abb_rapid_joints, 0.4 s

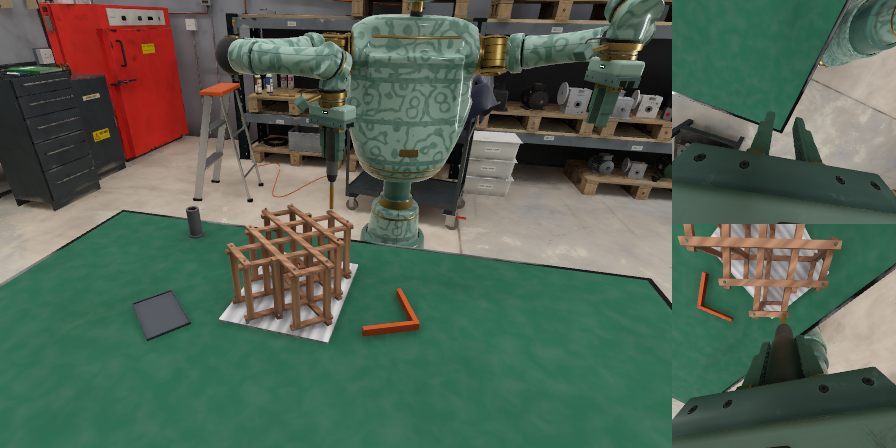R joints 95 58 -91 124 -123 108 -108, 377 -238 332, -2 2 -100, -65 -76 0, 34. L joints 109 58 -90 96 145 -127 -8, 465 335 446, 0 0 -100, -100 5 0, 26. Torso joints 419. Base. Camera 1309 -237 628, -88 1 -47, 0 100 2
T_ROB_R: MoveAbsJ [94.8,58.1,-91.3,123.6,-123.0,107.9,-108.2], vmax, fine, tool0;
T_ROB_R: g_MoveTo 34.0;
T_ROB_L: MoveAbsJ [109.2,57.7,-90.3,95.7,144.8,-127.2,-8.2], vmax, fine, tool0;
T_ROB_L: g_MoveTo 26.3;
Set_torso [419.5];
Set_base [0.0,0.0,0.0];

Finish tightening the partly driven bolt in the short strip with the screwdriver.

T_ROB_R: MoveAbsJ [97.0,52.1,-90.7,116.1,-121.6,109.9,-110.6], vmax, fine, tool0;
T_ROB_R: g_MoveTo 24.4;
T_ROB_L: MoveAbsJ [109.2,57.7,-90.3,95.7,144.8,-127.2,-8.3], vmax, fine, tool0;
